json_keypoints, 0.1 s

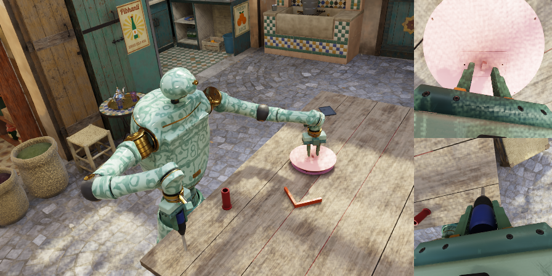R 446 -396 283, 0 0 -100, 1 -100 0, 37. L 538 490 62, 0 -1 -100, 77 64 0, 34. Base. Camera 1146 -946 1173, -58 62 -54, 77 63 -11
{"right": {"points": [445.6, -395.4, 403.0, 445.9, -367.3, 282.9, 446.2, -424.4, 283.1]}, "left": {"points": [537.4, 491.3, 182.1, 558.6, 507.4, 62.0, 517.0, 473.1, 62.1]}, "base": [0.0, 0.0, 0.000]}

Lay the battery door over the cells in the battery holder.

{"right": {"points": [445.6, -395.5, 404.0, 445.9, -375.7, 283.9, 446.1, -416.0, 284.0]}, "left": {"points": [542.4, 484.9, 200.7, 563.6, 500.8, 80.6, 522.1, 466.6, 80.8]}, "base": [0.0, 0.1, 0.000]}
